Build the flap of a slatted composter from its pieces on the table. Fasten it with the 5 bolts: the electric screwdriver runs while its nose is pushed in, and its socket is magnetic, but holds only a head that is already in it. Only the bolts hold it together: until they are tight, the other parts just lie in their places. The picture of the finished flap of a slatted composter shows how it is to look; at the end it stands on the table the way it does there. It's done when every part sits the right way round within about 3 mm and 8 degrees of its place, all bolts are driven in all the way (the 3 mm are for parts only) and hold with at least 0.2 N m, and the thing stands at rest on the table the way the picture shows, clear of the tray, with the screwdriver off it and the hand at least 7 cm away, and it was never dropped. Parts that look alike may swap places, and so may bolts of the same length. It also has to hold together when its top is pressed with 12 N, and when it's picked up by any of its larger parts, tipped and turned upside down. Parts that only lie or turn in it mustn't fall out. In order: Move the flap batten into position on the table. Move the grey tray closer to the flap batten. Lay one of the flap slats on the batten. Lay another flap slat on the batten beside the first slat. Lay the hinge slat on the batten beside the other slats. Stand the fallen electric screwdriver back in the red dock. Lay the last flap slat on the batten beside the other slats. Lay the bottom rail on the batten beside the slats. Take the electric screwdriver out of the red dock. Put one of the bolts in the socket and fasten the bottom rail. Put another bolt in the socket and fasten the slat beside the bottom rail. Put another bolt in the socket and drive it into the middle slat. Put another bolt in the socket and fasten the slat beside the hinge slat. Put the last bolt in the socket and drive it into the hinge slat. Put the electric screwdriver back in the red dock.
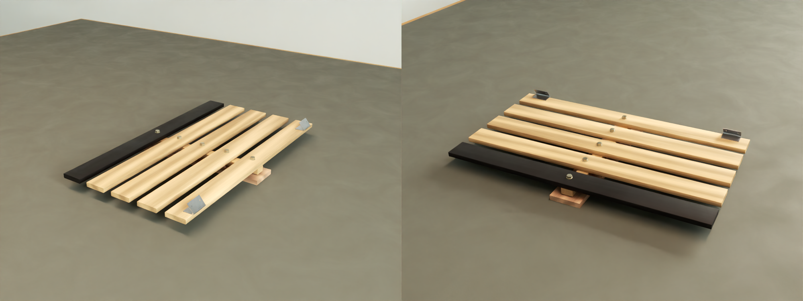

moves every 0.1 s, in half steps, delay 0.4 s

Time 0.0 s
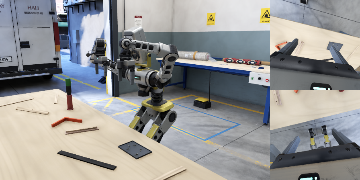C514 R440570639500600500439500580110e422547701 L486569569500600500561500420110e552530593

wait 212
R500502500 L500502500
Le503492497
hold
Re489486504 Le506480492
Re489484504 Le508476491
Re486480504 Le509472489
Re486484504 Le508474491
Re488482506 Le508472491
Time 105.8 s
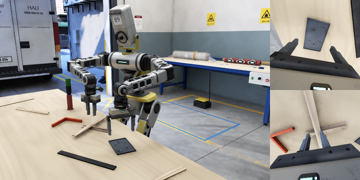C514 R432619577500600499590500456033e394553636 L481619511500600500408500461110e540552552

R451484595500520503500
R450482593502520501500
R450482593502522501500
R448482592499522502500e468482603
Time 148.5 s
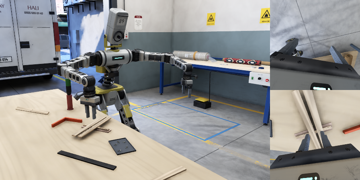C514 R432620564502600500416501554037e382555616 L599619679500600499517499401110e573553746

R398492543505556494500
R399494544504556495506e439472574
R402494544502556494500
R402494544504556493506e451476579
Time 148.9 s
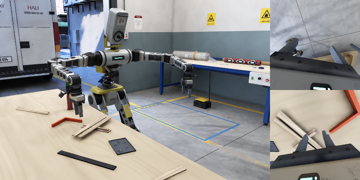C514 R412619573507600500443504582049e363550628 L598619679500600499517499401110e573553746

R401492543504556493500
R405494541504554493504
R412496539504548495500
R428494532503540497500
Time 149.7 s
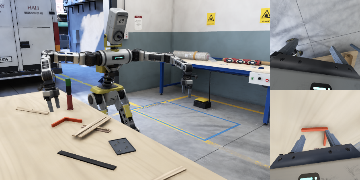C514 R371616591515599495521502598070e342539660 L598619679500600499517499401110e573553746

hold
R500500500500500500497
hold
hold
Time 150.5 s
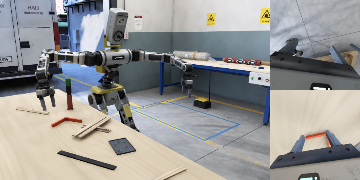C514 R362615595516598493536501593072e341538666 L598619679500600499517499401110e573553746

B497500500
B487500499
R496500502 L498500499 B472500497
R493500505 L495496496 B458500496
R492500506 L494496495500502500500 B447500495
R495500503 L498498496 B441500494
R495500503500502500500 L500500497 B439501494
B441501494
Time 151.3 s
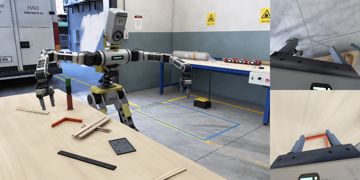C514 R359615599516599493537501593072e337538670 L595620682500600500517500401110e569553749

B446500495
R501500498 B456500496
R503500497 L502500501 B468500497
R507500495500498500500 L503502503 B483500498
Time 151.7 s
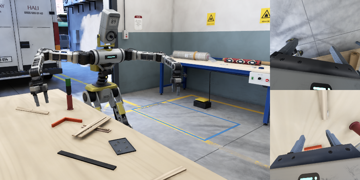C514 R340616620516598493539501592072e321538691 L579619698500600500514500401110e554553765

R508500494 L505502504500498500500
R508502494 L505502504
R505500497 L503502505
hold
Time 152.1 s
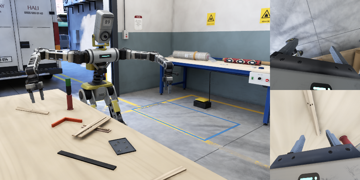C514 R326615637516598492540501592072e308538708 L566619712500600499513499401110e543553779

hold
hold
hold
hold
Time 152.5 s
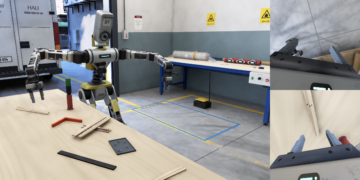C514 R327616637516598492540501592072e308538708 L566619713500600499514499401110e542553781

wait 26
R495502503499500502495
R480508509499500504500
R462516518498500509492
R444524527496502512500
R432530533493502515490
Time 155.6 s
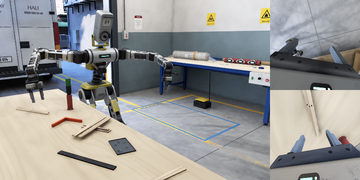C514 R327615637516598492540501592072e308538709 L566619713500600499514499401110e542553781

R427534533492500516500
R425534532493500518492e497500529
R428532532495502516500
R439534528494502513497
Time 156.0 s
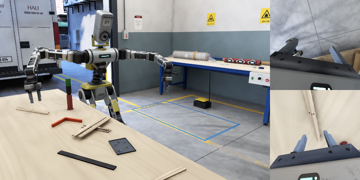C514 R319619641510599491540505592059e307536712 L566619713500600499514499401110e542553781

R457536521497500510500
R474538513498500506500
R489536504
R497530500
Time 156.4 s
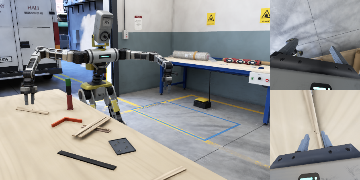C514 R304626647498599485539514591041e307536718 L566619713500600499514499401110e542553781

R500520500
R500512500
hold
hold
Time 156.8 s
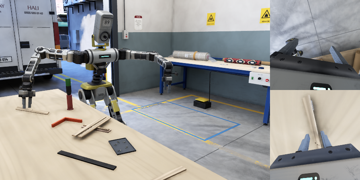C514 R298634651493598484539518591038e306537718 L566619713500600499514499401110e542553781

hold
hold
hold
hold
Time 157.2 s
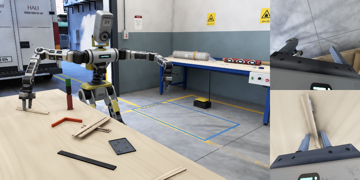C514 R298636651493598484539518590038e306538716 L566619713500600499514499401110e542553781

hold
R500500500500500500462
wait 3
R502508501502500501500
hold
hold
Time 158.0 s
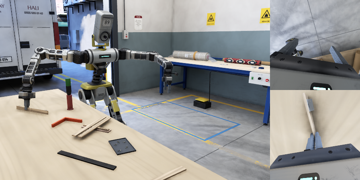C514 R297636650493598483539518590004e306538717 L566619714500600499514499401110e542553781

hold
hold
hold
hold
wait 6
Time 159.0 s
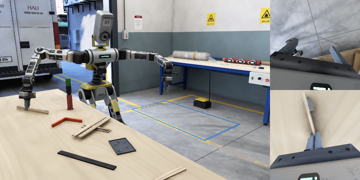C514 R298636650493598483539519590004e307538717 L566619714500600499514499401110e542553781

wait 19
R500506500
R500492500e498502509 L493496496497502500500
R500470500 L483492496496504502495
R503440497498500499500 L469486493493506502500
R508418496498500496500 L462484490489508501496
R530416483495498491500 L453476485486510501500
R555428467491496482500e500496518 L443470485485510503496
R578450452488492477500 L440468485483512505500
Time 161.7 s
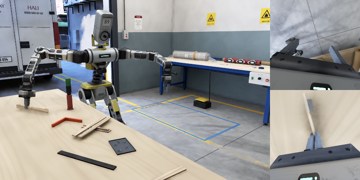C514 R298631650493598484539518590004e306537718 L563618713499600497512497401105e542552782

R591472442484492472500 L439468484482514503495
R599484436481492469500e495536481 L436468484482514503500
R603488434481492466500 L433466484482514503496
R600488437481492466500 L434464483483514505500
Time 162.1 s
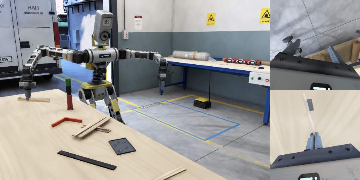C514 R306615645502598478539519590004e307533724 L552613710497599487505487401097e543551787

R599488439480492468500 L437468482483512505495
R599484439481494466500e501540467 L436470484482512503500
R600480440482496468500 L433470487482514503495
R602474441482500468500 L433468487482514503500
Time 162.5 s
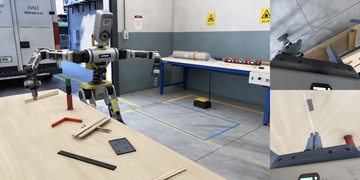C514 R327611632525591467538522590004e306539720 L539605707493596474495474404088e543550792

R601470443484502466500 L435468485483514505496
R600464444485502467500e511528458 L433468484483514505500e501492498
R598460443485504467500 L433468484482514503495
R598456446487506466500 L433468484482514503500
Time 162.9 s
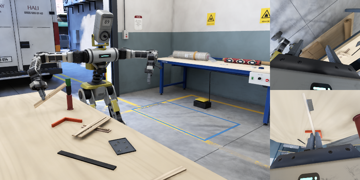C514 R348608619546577457540525588004e306547712 L525598703488592463486461409078e543550795

R594456451489508466500 L435468485482514503496
R595458453492510468500 L435466485482512503500
R598462453495512468500 L433464487482512503496
R599468457501514470500 L435466485483514505500
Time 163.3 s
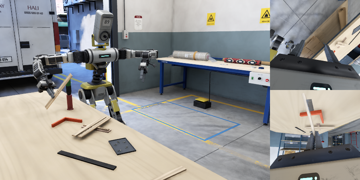C514 R369600607562559448548524584004e309552702 L511591700482586453479450416069e543549795

R598474462506516471500 L435470485483514505500
R571484476505512481500 L455478489487510503500
R530494491 L480490496
R503498500501500498500
